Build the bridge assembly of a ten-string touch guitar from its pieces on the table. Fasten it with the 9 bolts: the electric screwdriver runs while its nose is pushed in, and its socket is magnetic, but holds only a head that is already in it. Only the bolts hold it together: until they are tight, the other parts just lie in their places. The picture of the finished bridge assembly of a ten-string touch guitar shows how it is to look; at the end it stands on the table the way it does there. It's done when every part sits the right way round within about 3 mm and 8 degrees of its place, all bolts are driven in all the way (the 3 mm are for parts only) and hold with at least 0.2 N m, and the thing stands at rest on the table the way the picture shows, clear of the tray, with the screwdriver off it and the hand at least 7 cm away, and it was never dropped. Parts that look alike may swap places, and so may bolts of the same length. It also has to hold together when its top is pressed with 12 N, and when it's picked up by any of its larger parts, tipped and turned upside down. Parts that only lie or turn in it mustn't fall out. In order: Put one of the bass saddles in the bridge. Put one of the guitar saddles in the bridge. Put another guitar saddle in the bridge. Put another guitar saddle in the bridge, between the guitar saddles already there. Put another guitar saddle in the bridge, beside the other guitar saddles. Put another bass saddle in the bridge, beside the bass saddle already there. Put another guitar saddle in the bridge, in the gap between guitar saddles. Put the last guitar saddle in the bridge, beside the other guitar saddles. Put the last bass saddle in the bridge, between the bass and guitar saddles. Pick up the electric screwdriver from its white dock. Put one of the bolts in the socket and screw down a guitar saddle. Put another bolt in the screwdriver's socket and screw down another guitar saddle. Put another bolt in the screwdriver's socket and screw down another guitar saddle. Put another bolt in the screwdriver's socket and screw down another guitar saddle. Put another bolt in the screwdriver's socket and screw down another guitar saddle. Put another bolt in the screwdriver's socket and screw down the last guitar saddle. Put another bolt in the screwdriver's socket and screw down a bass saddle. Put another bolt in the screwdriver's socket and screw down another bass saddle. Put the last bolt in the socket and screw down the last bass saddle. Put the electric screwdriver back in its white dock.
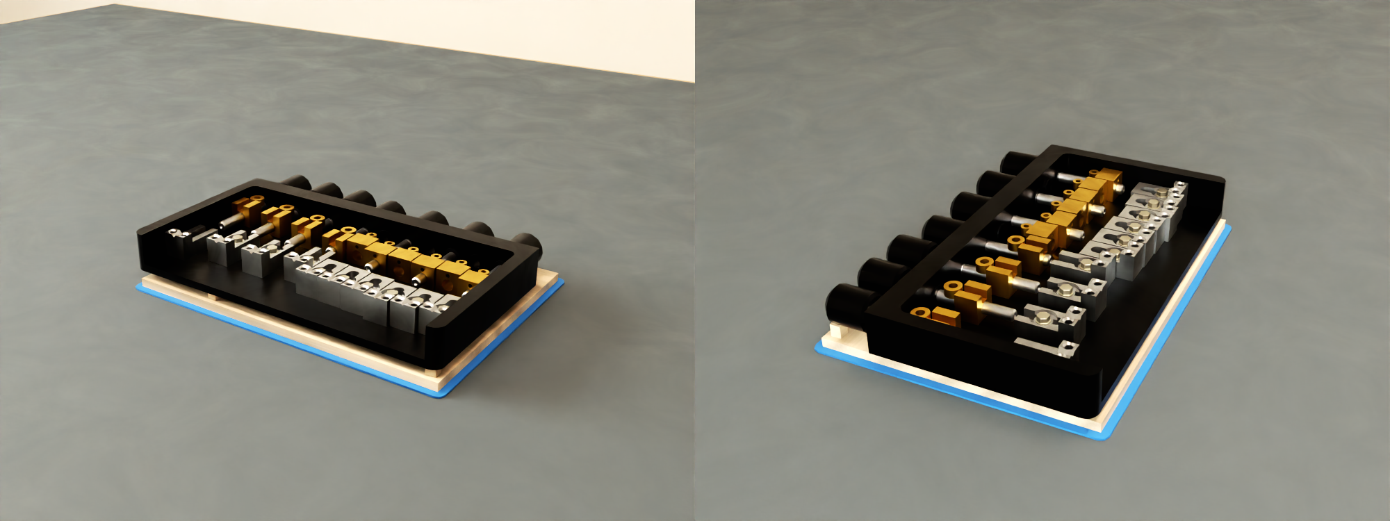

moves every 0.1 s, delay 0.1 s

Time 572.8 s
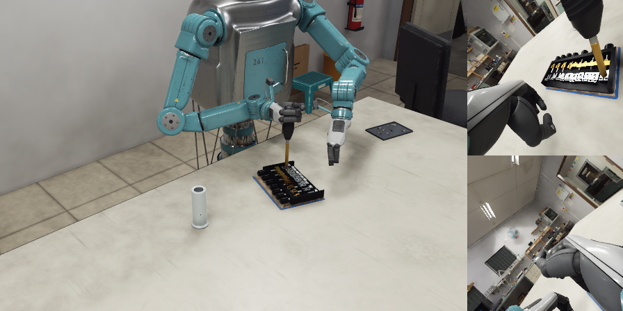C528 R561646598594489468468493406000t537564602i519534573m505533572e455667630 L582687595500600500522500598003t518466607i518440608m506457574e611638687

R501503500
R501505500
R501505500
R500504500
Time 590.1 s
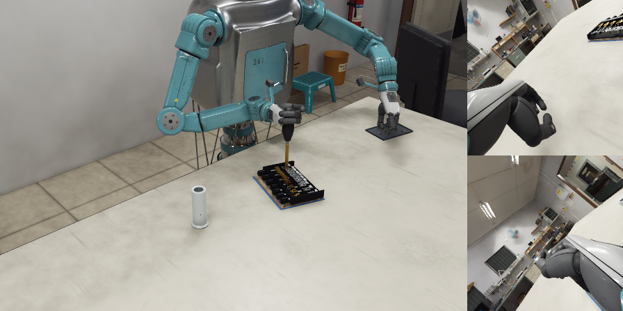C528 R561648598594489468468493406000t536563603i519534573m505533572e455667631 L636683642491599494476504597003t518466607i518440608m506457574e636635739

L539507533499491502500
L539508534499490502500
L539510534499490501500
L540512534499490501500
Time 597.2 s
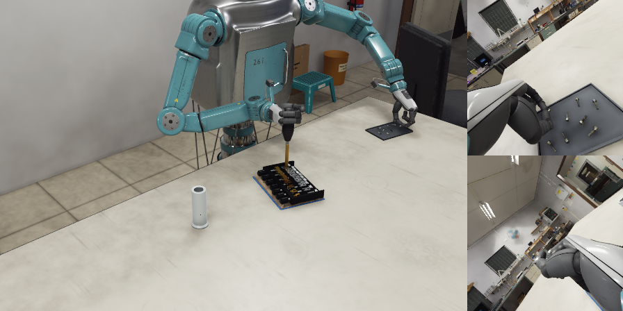C528 R561647598594489468468494406000t536563603i519534573m505533571e455668631 L662697678490598485439506579000t518459605i519446607m506455563e633626770

R500483500501499500500e503498493 L493493458500498500500
R503481500502499500500 L490491459499497501500
R508478501503498499500 L486490462497497504500e502511473
R512476502504497498500 L484490467494497509500
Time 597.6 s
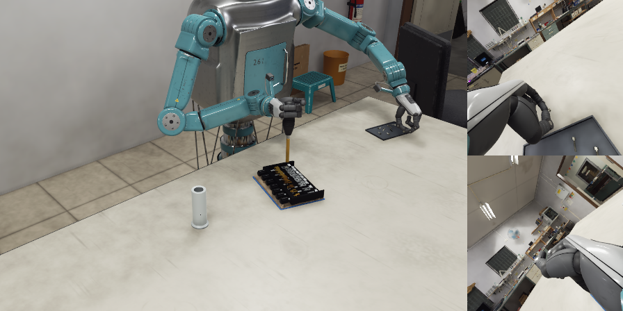C528 R561641597594488469468495405000t536563603i519534573m505533571e457667629 L659694661489598484437505577000t518459605i519446607m506455563e634634757

R515477502505497497500 L482491473492497512500
R518479503506497497500 L481492477491497514500
R521480505506496497500e529504495 L481492480490497514500
R522481506506496496500 L480491482490497515500
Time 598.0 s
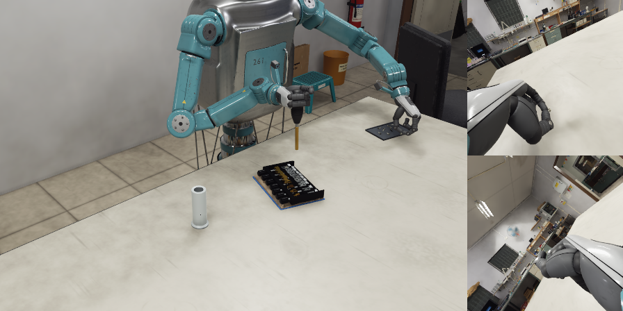C528 R567632598595486472472503404000t536563603i519534573m505533571e466669628 L651690648475593474433502574000t518459605i519446607m506455563e634637750

R523483506506496496500 L477491483490497515500
R523486506506496497500 L476491483489497514500
R524489506506497497500e529500500 L475492486489497514500
R525491506506497496500 L473492488490497515500
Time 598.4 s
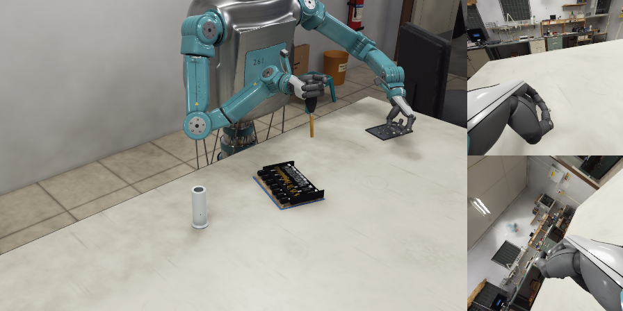C528 R576625600595482476478512403000t536563603i519534573m505533571e479670628 L643686641459582461429499571000t518459605i519446607m506455563e632641749

R527493506506496496500m501511486 L473492491490497515500
R527494506506496497500 L472492492489497514500
R527496507506496497500e526497503 L471491494489497514500
R527497508506496496500 L471491498489497514500
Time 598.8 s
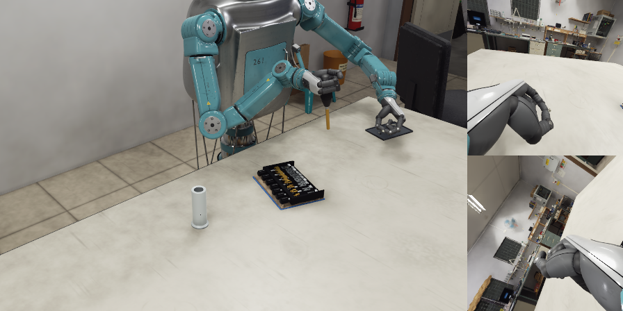C528 R589621603595478479484523404000t536563603i519534573m506533571e491670629 L629682635444563446427493568000t518459605i519446607m506455563e628646750

R527499507506496496500 L470491501489497514500
R528499507506496497500e522496506 L469492504489497514500
R528500507506497497500 L472492504490498513500i501506497
R527501508506497497500 L477490502492498510500
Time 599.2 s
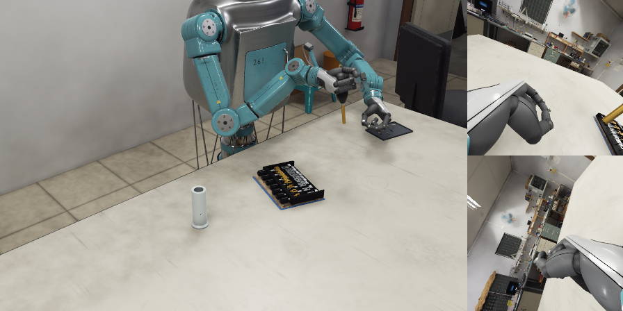C528 R599621606595474482491531405000t536563603i519534573m506533571e501668632 L617678634437544436426489566000t518459605i519446607m506455563e622652754

R523502507505497497500e516495506 L484489499495499507500t501494496
R518502505504497498500 L491491497
R511501503i503510484m500511486 L497494497
hold
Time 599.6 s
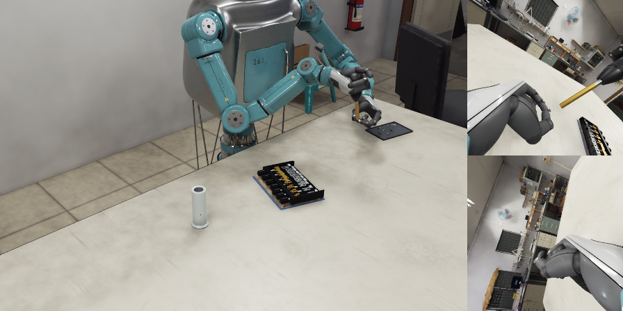C528 R611621609594470485497538408000t536563603i519534573m506533571e508666635 L608673634434528431426486565000t518459605i519446607m506455563e617656756

L500499500
R500500500501500500500
hold
hold
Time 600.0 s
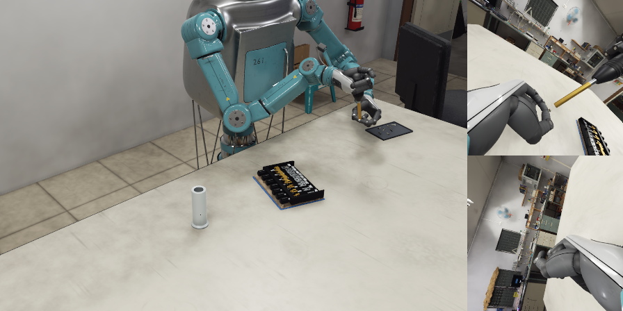C528 R612622609594470485498539408000t536563603i520534573m505533571e509666635 L608672634433528431426486566000t518459605i519446607m506455563e617656756

hold
hold
Ri502510484
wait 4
L500498499498500500500
L501496496494501500500
L501495494491502500500t501493496
L501496495490503501500
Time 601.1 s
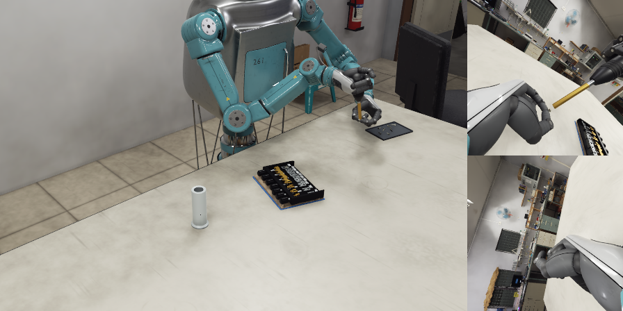C528 R612622609594470485498539408000t536563603i519534573m505533571e509666635 L608671633433526430426488567000t518459605i519446607m506455563e618655755

L500497498491502501500
L501498499493501501500
L500499500495500501500
hold
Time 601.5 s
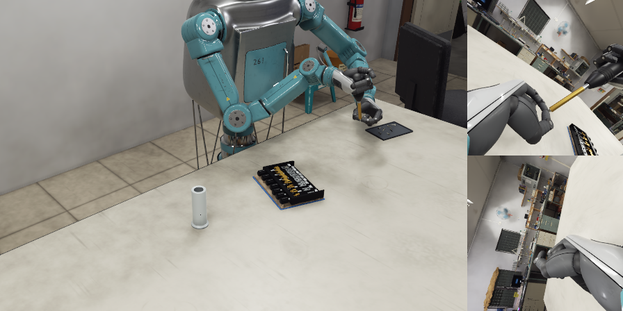C528 R612622609594470485498540408000t536563603i519534573m505533571e509666635 L608669632431516430429496570000t518459605i519446607m506455563e627647752

hold
L500499499
hold
L500500498
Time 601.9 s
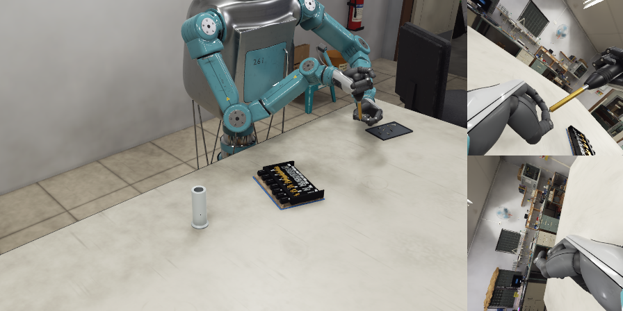C528 R612622609594470485498540408000t536563603i519534573m505533571e509666635 L608669632431514429428497570000t518459605i519446607m506455563e628646752

L499500498
L499500498
L500500498
hold
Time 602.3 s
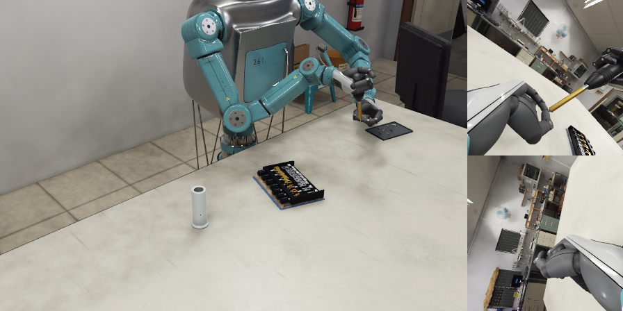C528 R612622609594470485498539408000t536563603i519534573m505533571e509666635 L608669631431514429428497570000t517459605i519446607m506455563e628646751

L498498499502500500500
L498498500505500499500e479524507
L499498502508499498500
R500500501 L501498502510498498500t502494496i501505497
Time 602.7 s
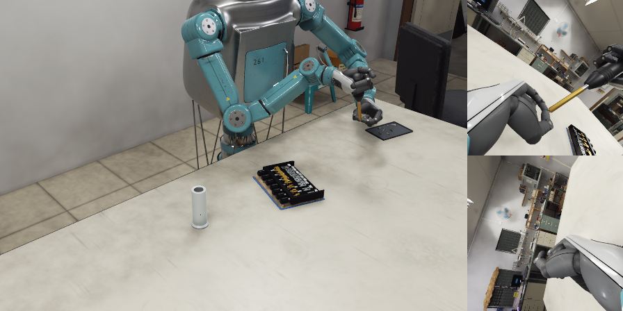C528 R612622609594470485498539408000t536563603i519534573m505533571e509666635 L608669631431517430428495570000t517458605i519446607m506455563e624651752

L502498502510497498500t502497498i500503498m500500501
L501499501506494497500t502496498
L499499501501491496500i501504498m500501502
L499499501498490495500t502494497i501505498
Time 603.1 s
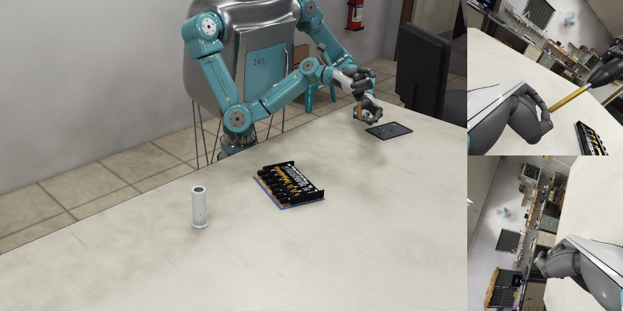C528 R612622609594470485498539408000t536563603i519534573m505533572e509666635 L609669631435528429425489565000t517458605i519446607m506455563e615659753

Rm501511487 L499500500497491495500i501506497
L499500500497491495500t502493496m500500499
L498500500497491496500i501507496
L499501501498494497500
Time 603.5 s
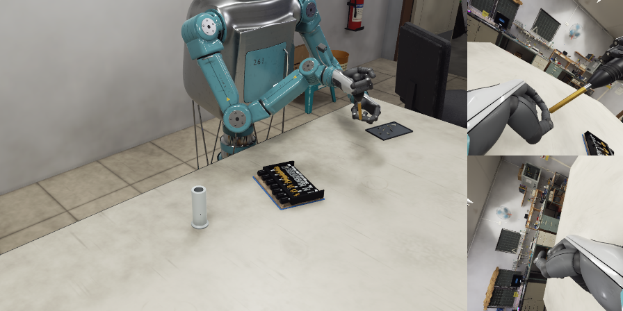C528 R612622609594470485498539408000t536563603i519534573m506533572e509666635 L609669631448530420416497554000t518458605i519446608m506456564e602667753

Rm500511486 Lm500499499
hold
hold
L499500500
